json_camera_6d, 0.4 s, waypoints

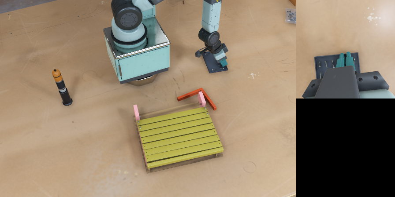R 380 -182 1648, 47 46 75, 24 76 -61, 8. Camera 1219, -5 -62 -78
{"arm": {"position": [0.380, -0.182, 1.648], "rotation": [0.849, -0.467, -0.248, 0.238, 0.756, -0.610], "gripper": 0.008}}

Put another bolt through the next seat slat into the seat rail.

{"arm": {"position": [0.380, -0.182, 1.648], "rotation": [0.849, -0.467, -0.248, 0.238, 0.756, -0.609], "gripper": 0.006}}
